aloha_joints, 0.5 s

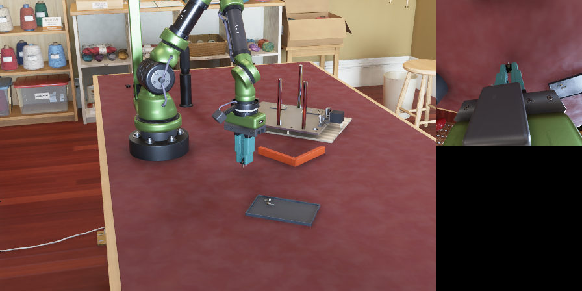R joints -12 32 -68 134 -121 -50 64, 193 -212 43, -1 1 -100, 65 -76 -1, 12. Camera -162 -1522 617, 20 91 -37, 98 -22 -1
[-0.212, 0.551, -1.190, 2.341, -2.117, -0.876, 1.114, 0.13]

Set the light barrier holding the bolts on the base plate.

[-0.563, 0.487, -1.347, 2.210, -2.289, -1.171, 1.420, 0.08]
